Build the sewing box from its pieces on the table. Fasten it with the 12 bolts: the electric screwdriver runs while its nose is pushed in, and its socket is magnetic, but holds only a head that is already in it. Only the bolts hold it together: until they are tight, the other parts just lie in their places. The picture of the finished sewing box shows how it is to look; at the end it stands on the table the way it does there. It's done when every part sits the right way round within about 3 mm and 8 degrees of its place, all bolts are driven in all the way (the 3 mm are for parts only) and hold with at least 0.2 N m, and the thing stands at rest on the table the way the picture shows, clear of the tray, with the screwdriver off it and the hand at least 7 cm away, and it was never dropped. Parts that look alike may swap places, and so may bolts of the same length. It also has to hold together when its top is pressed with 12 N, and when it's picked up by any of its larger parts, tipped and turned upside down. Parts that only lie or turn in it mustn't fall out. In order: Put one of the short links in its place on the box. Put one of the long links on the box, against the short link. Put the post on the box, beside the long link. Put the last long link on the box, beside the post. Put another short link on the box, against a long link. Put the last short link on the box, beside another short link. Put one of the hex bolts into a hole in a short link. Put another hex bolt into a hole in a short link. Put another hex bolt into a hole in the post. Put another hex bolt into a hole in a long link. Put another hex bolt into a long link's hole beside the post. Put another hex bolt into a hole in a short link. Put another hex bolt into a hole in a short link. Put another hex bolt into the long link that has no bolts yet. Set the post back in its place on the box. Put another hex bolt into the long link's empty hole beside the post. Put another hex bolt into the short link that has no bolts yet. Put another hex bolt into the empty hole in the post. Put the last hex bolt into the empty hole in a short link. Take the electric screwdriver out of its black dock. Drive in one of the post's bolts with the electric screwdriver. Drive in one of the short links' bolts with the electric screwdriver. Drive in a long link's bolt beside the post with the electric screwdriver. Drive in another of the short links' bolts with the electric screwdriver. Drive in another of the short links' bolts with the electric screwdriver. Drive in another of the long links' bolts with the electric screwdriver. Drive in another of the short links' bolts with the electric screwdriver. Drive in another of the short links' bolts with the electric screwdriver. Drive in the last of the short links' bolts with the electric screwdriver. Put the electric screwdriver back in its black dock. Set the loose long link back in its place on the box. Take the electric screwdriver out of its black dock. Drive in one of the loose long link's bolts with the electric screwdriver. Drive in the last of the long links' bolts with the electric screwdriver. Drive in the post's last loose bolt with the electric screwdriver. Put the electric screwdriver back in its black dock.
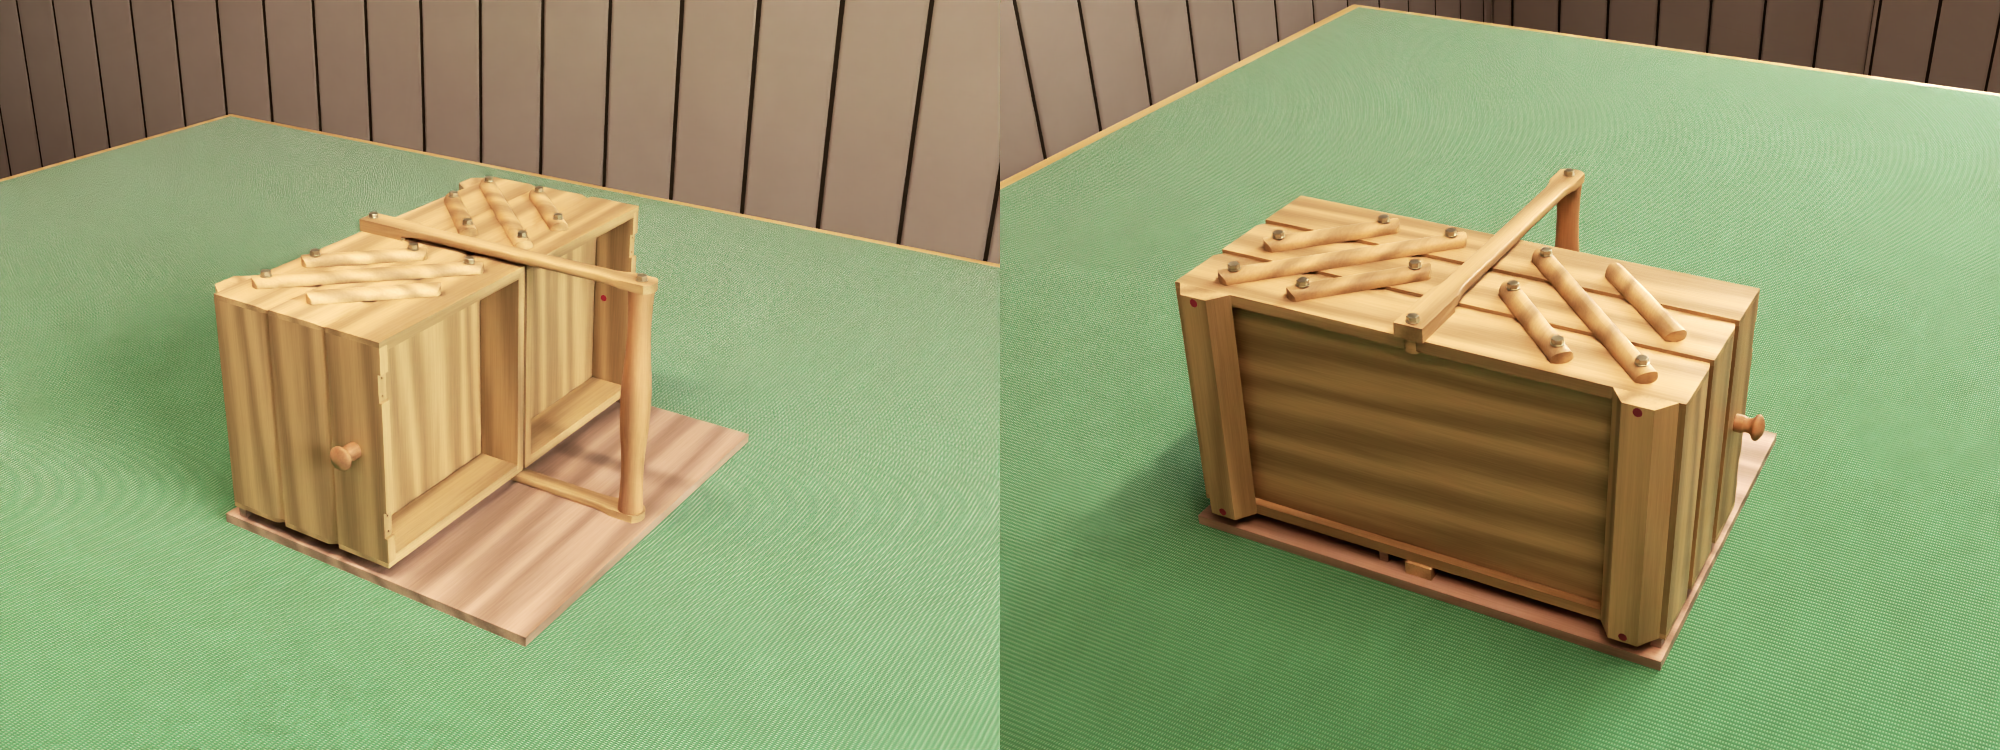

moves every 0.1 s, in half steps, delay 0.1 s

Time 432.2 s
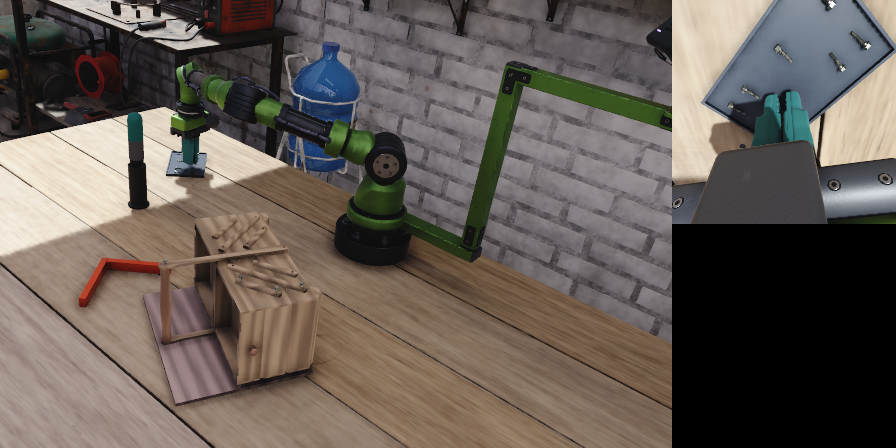C529 R424671621499600500553500585006e466604555

R502500499
hold
hold
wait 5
R500502500e505484503
Re510468512
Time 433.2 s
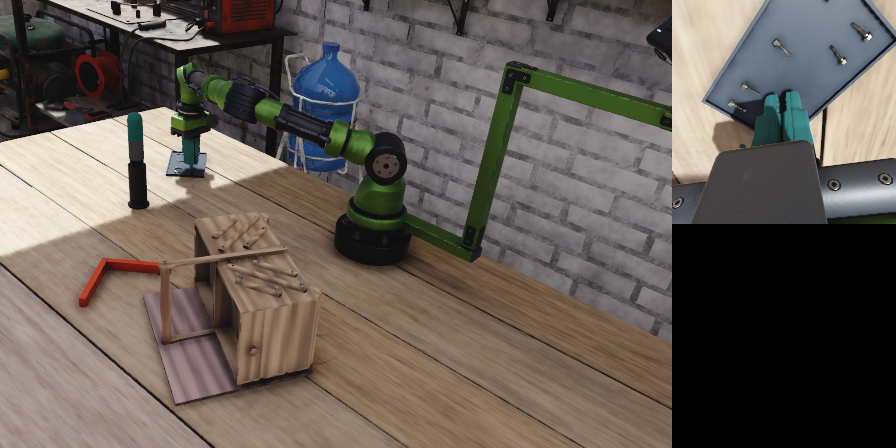C529 R425671621500600499555501583006e466604555

Re513462515
Re514462519
Re517464520
Re517466520
Re512478513
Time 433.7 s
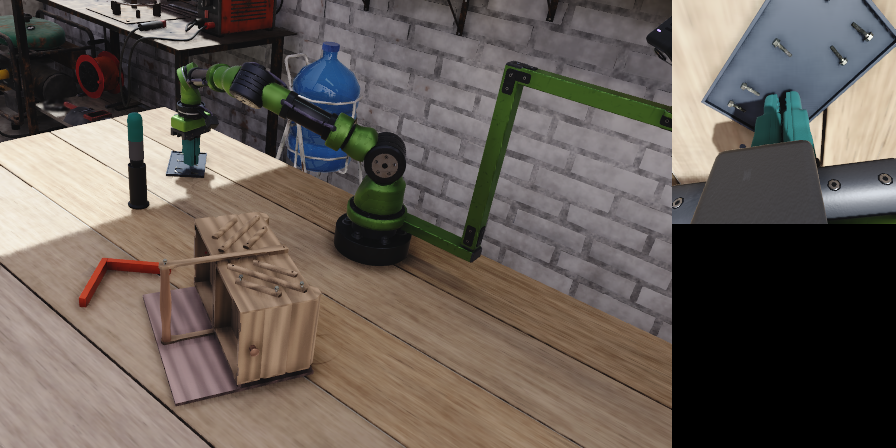C529 R425672621500600499555501583006e469595560

Re509484510
hold
R500498500
hold
R500500500
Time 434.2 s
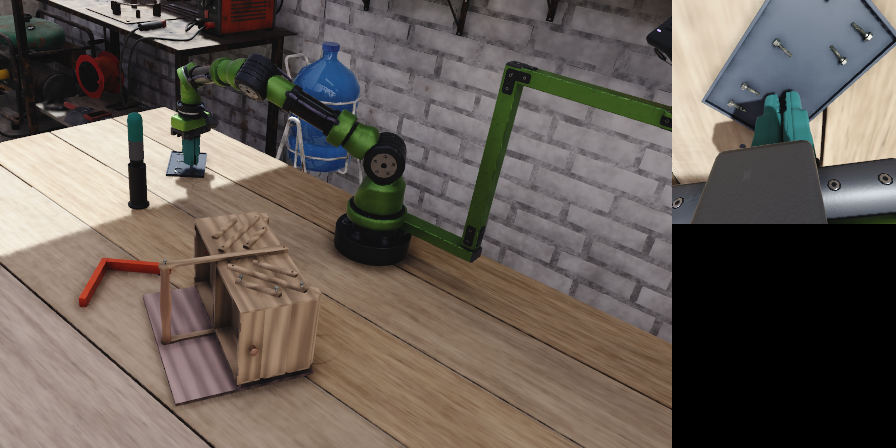C529 R425671621500600499555501583006e471592562

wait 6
R500500500500504500500
R500500500503508501500
R500500500503516501500e493510483
R500500500503526501500
R499500498503532501500
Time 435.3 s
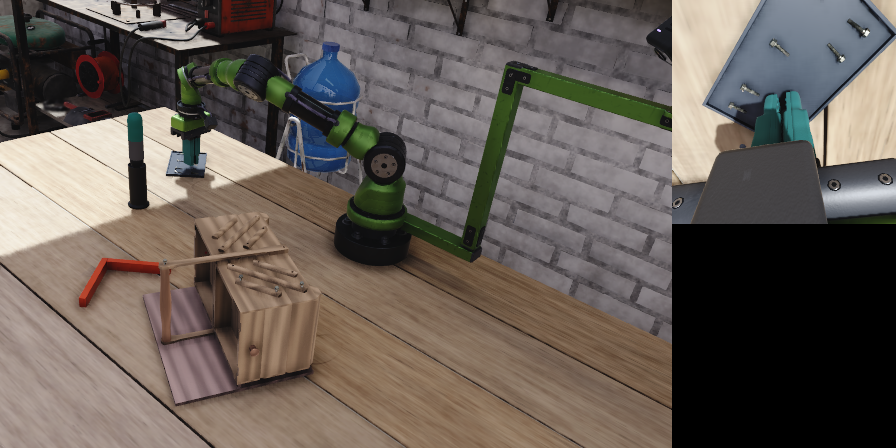C529 R425672621499600500560500580006e470593560

R501500502504534501500e493512483
R501502502504536501500
R500502500504538501500
R500500500504538499500
R501500502504536499500
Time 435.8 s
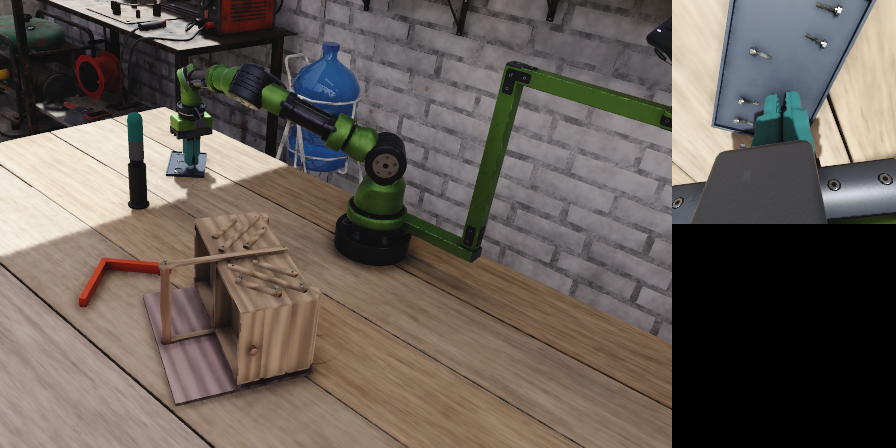C529 R425672621499600504583499556006e468596556

R501500502503536501500
R500500500503538501500
R500502500502538499500
R500502500500536500500
R502500499500536500500
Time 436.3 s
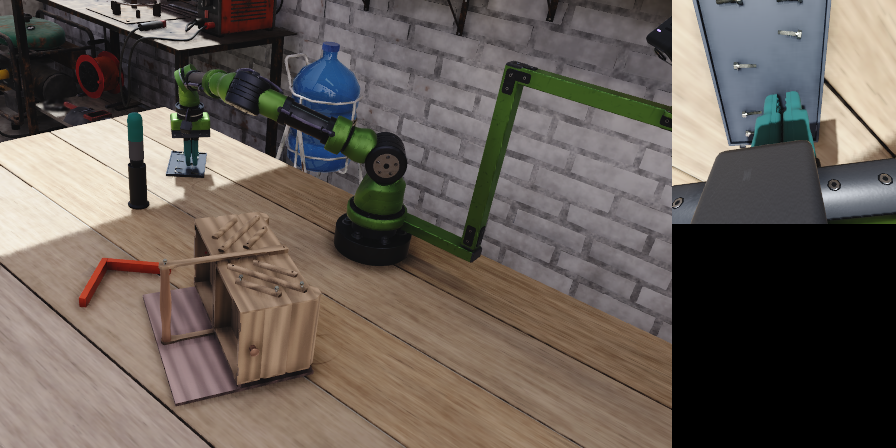C529 R425672621501600506597497524006e467599554

R503500501500538500500
R500500500500538500500e496520499
R500500500500536500500
R499500498500536500500
R500500500498538501500
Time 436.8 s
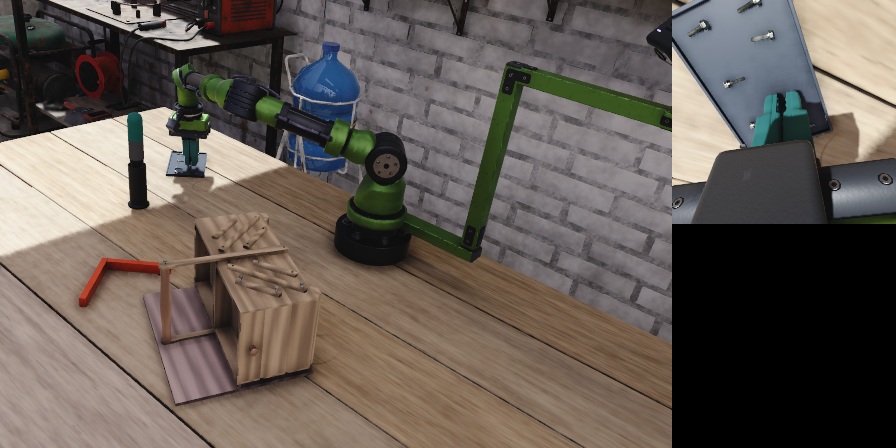C529 R425672621504600505599497490006e466603554

R500500500498538501500
R500500500498536501500
R501500497499536503500
R502500499501538502500
R500500500501538502500
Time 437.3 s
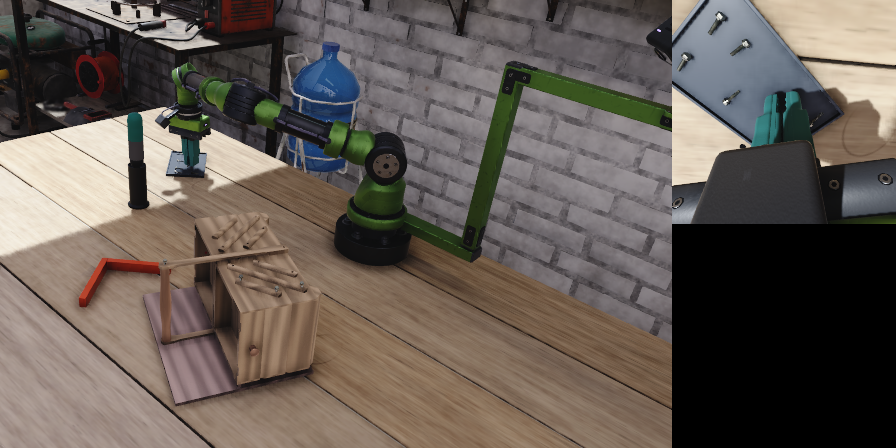C529 R425672621504600502590497457006e465605555

R498500501499536503500
R499502498499536503500
R499500498499538503500
R498500501501538502500
R499500503501536502500
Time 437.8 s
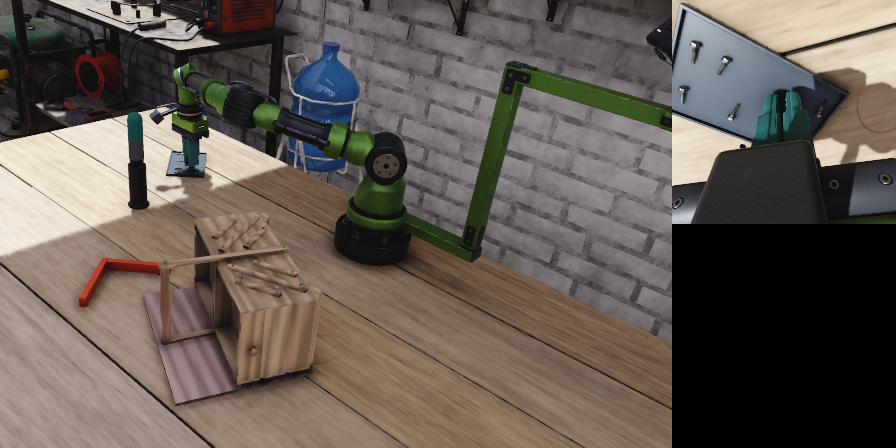C529 R425672620503600500570498428006e465606555

R500502500499536503500
R499502498499538503500
R499502498501538502500
R499502498501536502500
R500502500501534502500
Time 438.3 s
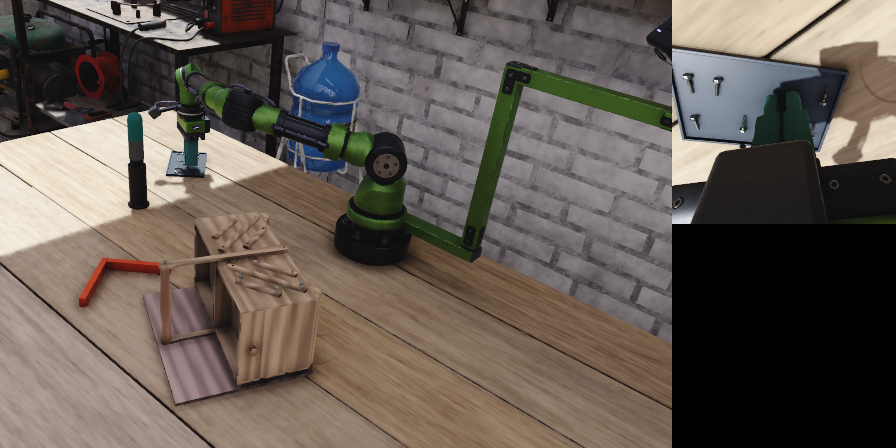C529 R425672620501600499541499409006e465608555

R500502500501530502500
R500504500501524502500
R500506500500516500500
R500508500500510500500
R500512500
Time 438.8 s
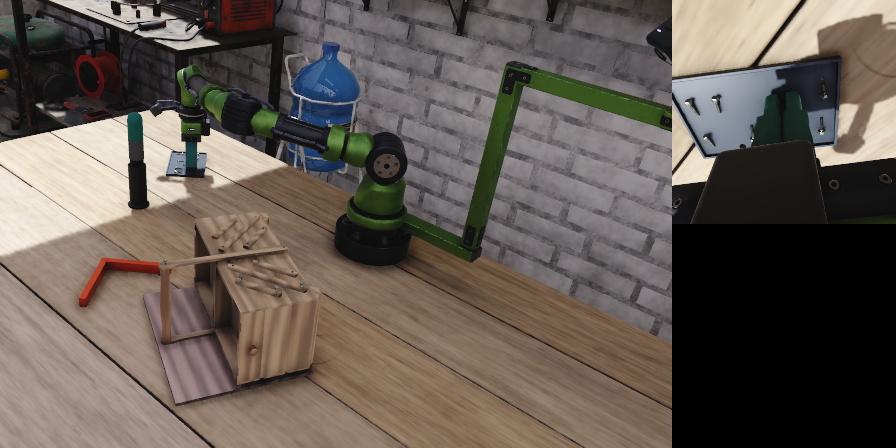C529 R425673620500600500517500401006e464610554

R500512500
R500508500
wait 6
R500506500500500500515
R500504500500500500506
R500502500
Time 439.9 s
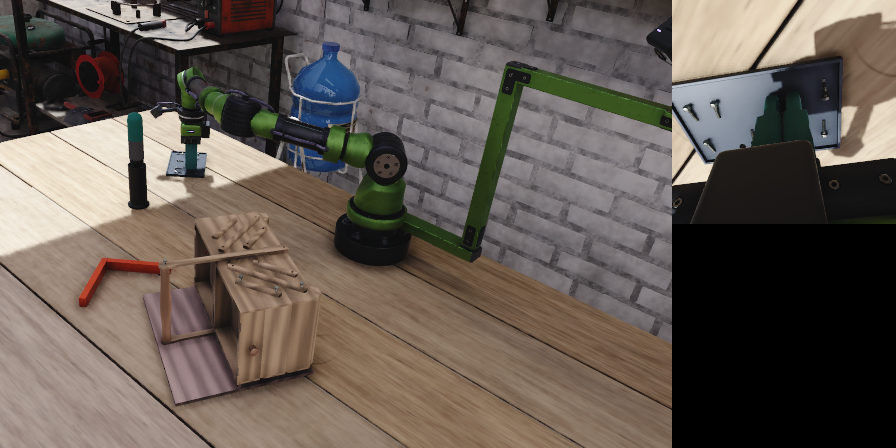C529 R425675621499600500515500401006e464611554

hold
hold
hold
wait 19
R500498500
R500488500501500502500
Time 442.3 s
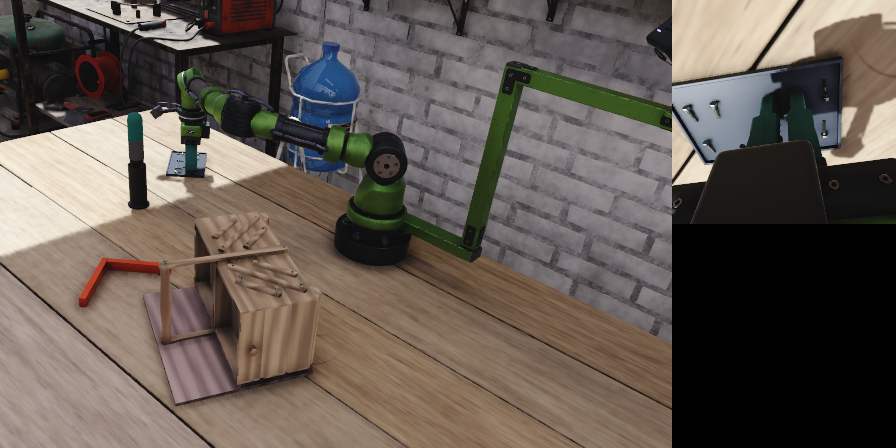C529 R425675621499600500515500401012e464611554

R500476500500500506517e500490494
R500472500497500516500
R500476500496500526500
R501478502496500533500
R500480500494500535500
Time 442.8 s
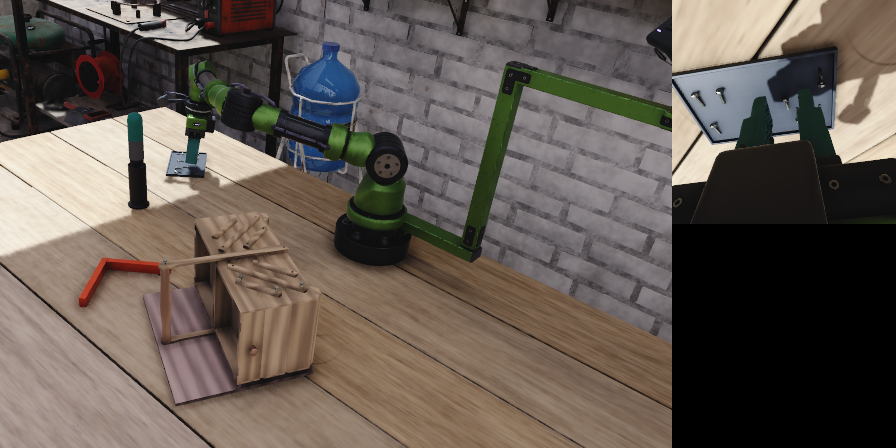C529 R425669621485599498515500401029e465607552

R500482500494500535500
R502482499494500535500
R503486501494500535500
R503488501494500535500
R503492503494500535500e507482515
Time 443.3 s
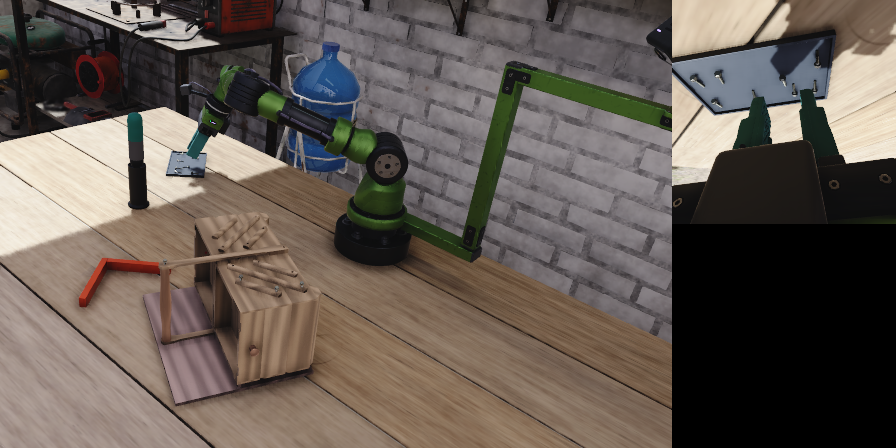C529 R425664621453588493515500401029e467597550

R503496501494500535500
R504502499492500536500
R504504499492500536500
R504508501494500535500
R504508499496500533500e499514530
